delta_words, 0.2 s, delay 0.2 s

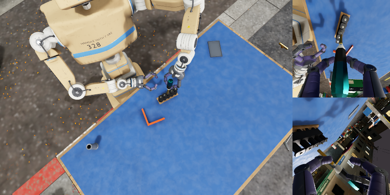R 28 956 387, 98 18 12, 5 -74 67, 40, tips 0 -29 130, 0 28 131. L 98 874 327, -25 93 -27, 76 1 -66, 23, tips 0 18 145, 0 -21 146. Base. Camera 1136, -5 96 28, 100 5 0

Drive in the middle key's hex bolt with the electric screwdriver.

R right 0 close 1i500500500 L right 6 down 7 away 7 close 15t500474487i500537481
